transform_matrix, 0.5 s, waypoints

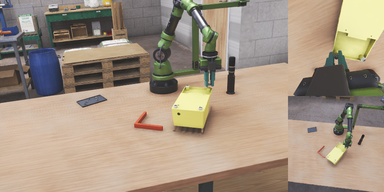R 360 126 139, 0 -1 -100, -17 -99 1, 16. Camera 1510 -410 604, -91 17 -38, 21 97 -7
matrix: 0.986 -0.165 0.002 0.360 -0.165 -0.986 -0.007 0.126 0.003 0.007 -1.000 0.139; gripper: 0.016

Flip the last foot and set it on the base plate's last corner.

matrix: 0.986 -0.165 0.002 0.360 -0.165 -0.986 -0.007 0.126 0.003 0.007 -1.000 0.125; gripper: 0.014
